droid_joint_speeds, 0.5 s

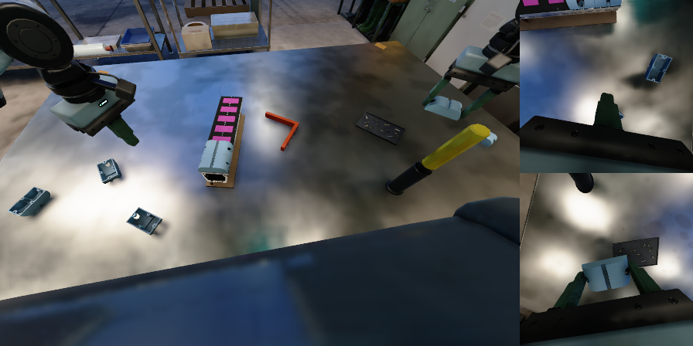R joints 129 73 -88 79 -90 99 -129, 504 -561 920, 0 0 -100, 71 71 -1, 76. L joints 138 46 -102 100 100 -87 -68, 530 240 912, 0 -1 -100, -86 51 -1, 0. Torso joints 334. Base. Camera 205 -11 1219, 51 -9 -85, -17 -99 0

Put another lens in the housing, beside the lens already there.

[-0.04, -0.28, 0.04, 0.24, 0.06, -0.01, 0.34, 0.40, -0.06, 0.00, 0.05, 0.00, -0.04, -0.02, 0.00, 0.99, 0.008, 0.000, 0.000, 0.000]
